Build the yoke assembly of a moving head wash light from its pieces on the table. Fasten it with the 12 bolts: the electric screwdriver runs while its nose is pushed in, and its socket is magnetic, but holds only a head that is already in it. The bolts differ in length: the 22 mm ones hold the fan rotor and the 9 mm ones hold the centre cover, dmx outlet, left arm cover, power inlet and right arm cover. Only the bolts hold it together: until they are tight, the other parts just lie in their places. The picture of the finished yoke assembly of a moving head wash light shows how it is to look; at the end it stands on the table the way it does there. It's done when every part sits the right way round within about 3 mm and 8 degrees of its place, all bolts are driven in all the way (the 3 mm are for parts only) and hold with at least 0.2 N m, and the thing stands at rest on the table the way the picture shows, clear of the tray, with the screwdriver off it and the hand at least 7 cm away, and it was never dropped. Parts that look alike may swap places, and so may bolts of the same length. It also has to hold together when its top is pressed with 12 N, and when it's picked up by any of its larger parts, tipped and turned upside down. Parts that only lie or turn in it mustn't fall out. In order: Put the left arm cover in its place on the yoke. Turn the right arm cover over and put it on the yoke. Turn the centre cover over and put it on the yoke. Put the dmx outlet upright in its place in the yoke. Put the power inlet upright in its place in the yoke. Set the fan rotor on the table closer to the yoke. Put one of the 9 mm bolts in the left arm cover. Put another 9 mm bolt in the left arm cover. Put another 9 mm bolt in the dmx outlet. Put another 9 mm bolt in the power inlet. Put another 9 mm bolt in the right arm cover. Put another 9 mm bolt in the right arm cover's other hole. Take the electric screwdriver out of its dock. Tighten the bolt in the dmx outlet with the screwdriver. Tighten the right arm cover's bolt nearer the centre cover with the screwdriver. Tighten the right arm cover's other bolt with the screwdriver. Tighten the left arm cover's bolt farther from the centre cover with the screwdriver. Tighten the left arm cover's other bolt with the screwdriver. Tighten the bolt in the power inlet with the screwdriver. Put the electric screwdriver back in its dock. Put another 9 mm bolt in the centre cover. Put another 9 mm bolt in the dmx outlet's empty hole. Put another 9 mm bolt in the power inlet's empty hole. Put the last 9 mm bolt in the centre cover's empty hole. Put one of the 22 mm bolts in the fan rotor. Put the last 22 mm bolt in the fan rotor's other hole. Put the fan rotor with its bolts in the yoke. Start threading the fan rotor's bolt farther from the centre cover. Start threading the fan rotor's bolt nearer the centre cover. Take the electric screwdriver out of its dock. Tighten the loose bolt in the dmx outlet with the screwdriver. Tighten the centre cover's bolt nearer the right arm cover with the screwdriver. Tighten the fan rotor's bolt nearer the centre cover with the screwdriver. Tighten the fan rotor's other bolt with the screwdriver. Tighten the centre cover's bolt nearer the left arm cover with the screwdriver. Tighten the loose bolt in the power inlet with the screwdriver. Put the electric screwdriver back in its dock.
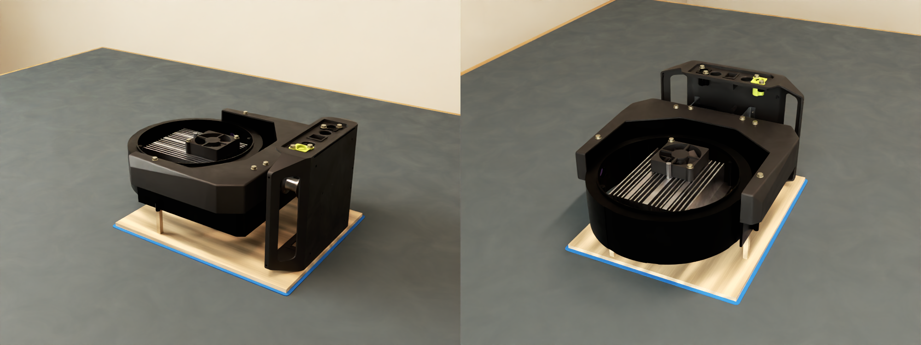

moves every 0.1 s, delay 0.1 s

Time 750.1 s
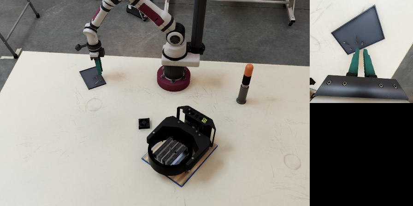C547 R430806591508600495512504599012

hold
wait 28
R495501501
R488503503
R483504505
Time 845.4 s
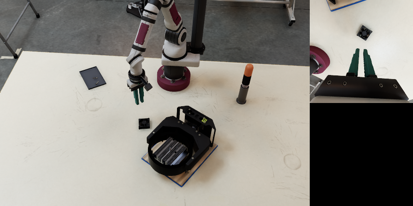C547 R480787520503600503416504447012

R464511538501483500500
R464511538500483501500
R463511538500483501500
R462511538500483501500
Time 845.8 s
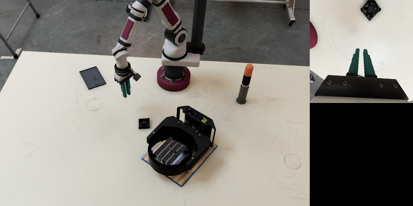C547 R465791536504600503431505428012

R462510538500483502500
R463510538499484503500
R462509538500484504500
R462509538500484504500
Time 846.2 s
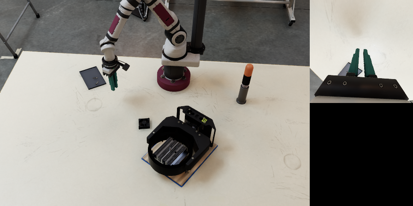C547 R451795549503600501448502415012

R461509539501484505500
R461508539501484505500
R461508539502484506500
R462509539502484506500
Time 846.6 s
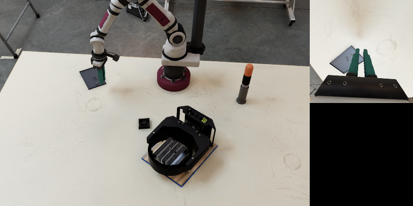C547 R433799567497600499472498404012

R465510538503486506500
R467510535503487506500
R475510526503490505500
R484509517502494504500
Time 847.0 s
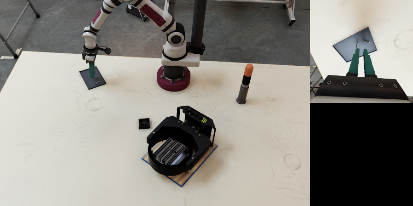C547 R421803580491600500490499401012

R492506508
R497503503501499501500
hold
hold
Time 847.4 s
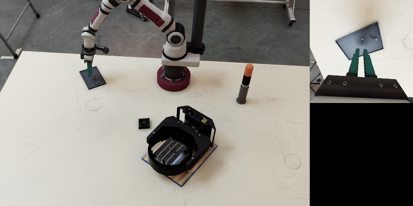C547 R417805585488599501496500400012

hold
hold
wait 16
R503501500
R509502499
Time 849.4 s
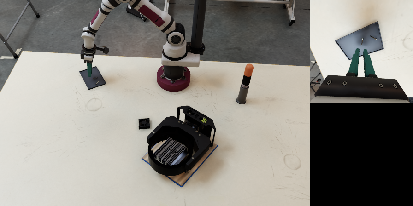C547 R417805585487599501496501400012

R515503499
R518504499500501500500
R517506499
R513507499
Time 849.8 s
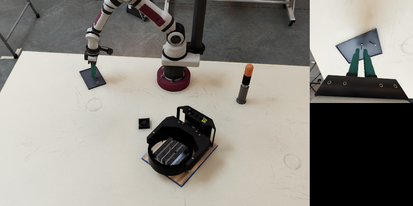C547 R421806585487599501496501400012

R508508500500500500500
R503508500
R501507500
R500505500
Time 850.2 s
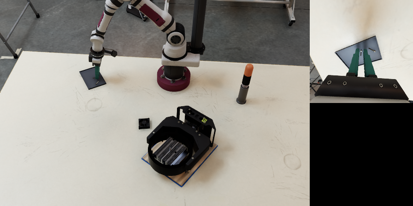C547 R426810584487599501495501400012

hold
hold
R500500500500500500488
hold
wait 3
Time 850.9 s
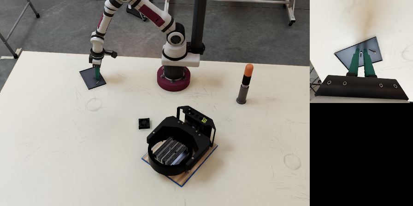C547 R426811584487599501495501400012

hold
hold
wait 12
R500497500
R501491500
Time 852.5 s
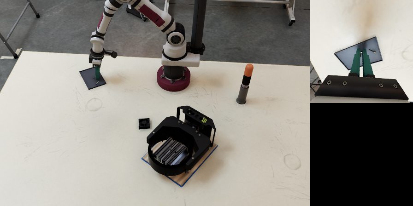C547 R426811584487599501495501400006

R505486495500500497500
R515484484499499491500
R525485474498499485500
R533488466497499480500
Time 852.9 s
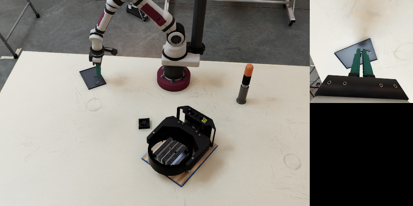C547 R430805580495600501496501400006

R537491461496500476500
R540494458496500475500
R540496457497501474500
R540498458497501474500
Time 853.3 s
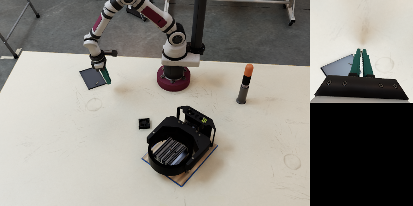C547 R445802564527596498496499400006

R539499458497501474500
R539500458497501475500
R539500458497502475500
R538500458498502475500
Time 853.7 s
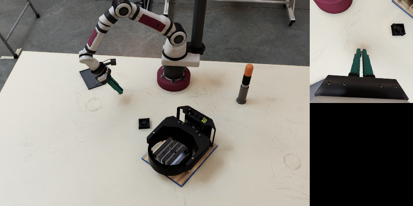C547 R461801547559580496494499400006

R537499459498501475500
R538498459498501474500
R539496459498502475500
R537494459498502475500
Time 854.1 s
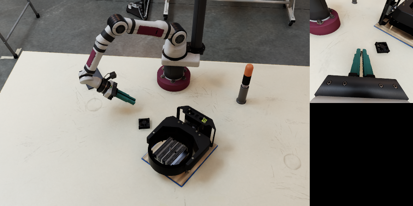C547 R477801530584554495493501400006

R533495463498502477500
R528497469498502480500
R521501477498502486500
R511507488499501492500
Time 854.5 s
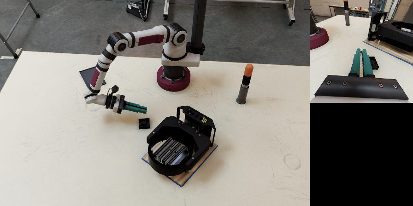C547 R489800517596529493493502400006

R503509496
R500506499
hold
hold
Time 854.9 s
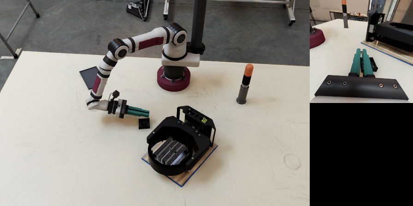C547 R491802513597522492492502400006

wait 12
R500501500
R500502500
R500503500
R500503500
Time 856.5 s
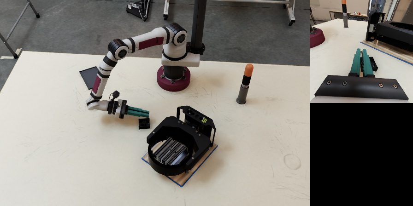C547 R491803513597522492492502400006

R500502500
R500501500
R500502500
R500503500
